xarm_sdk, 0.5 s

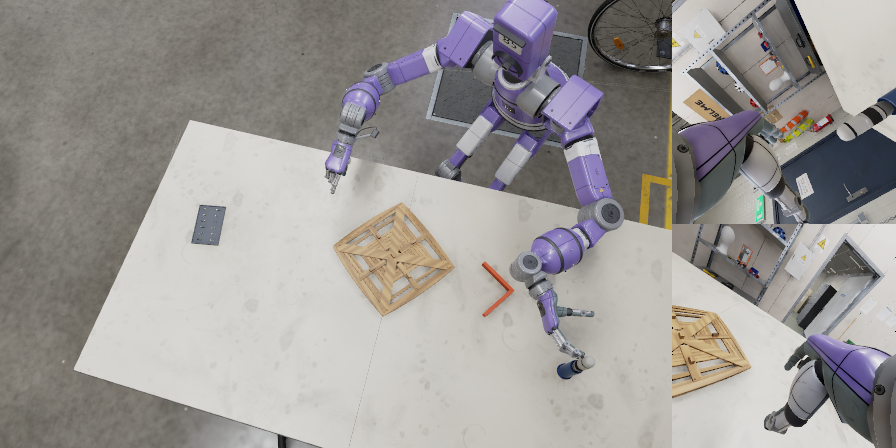R 640 -220 163, 24 9 -97, 91 33 26, 49, tips 15 3 124, 15 90 125, 6 44 74, -10 40 66. L 562 608 295, -32 95 0, -95 -32 0, 96, tips 15 13 123, 21 -106 124, 4 -106 126, -12 -107 122. Base. Camera 1186 392 1689, -26 -31 -92, -71 71 -3
right.set_servo_cartesian([640.1, -219.8, 162.9, 165.2, -0.1, 109.9])
right.set_gripper_position(433)
right.move_thumb(14.9, 3.2, 124.2)
right.move_index(15.3, 90.3, 125.4)
right.move_middle(6.3, 43.8, 74.3)
right.move_ring(-10.0, 40.3, 65.7)
left.set_servo_cartesian([561.9, 607.9, 295.5, 172.3, 89.8, -78.8])
left.set_gripper_position(850)
left.move_thumb(14.8, 12.5, 122.9)
left.move_index(21.0, -105.5, 124.3)
left.move_middle(3.7, -106.0, 125.6)
left.move_ring(-12.2, -107.2, 121.7)
base.move(0.0, 0.0, 0.0)

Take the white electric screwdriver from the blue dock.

right.set_servo_cartesian([640.1, -219.8, 162.8, 165.2, -0.1, 109.9])
right.set_gripper_position(430)
right.move_thumb(14.8, 3.4, 124.2)
right.move_index(15.3, 90.4, 125.3)
right.move_middle(6.0, 43.2, 73.8)
left.set_servo_cartesian([561.7, 608.0, 240.7, 173.0, 89.8, -78.1])
left.move_thumb(14.8, 11.8, 122.6)
left.move_index(21.0, -106.1, 123.8)
left.move_middle(3.7, -106.2, 125.5)
left.move_ring(-12.0, -107.0, 121.5)
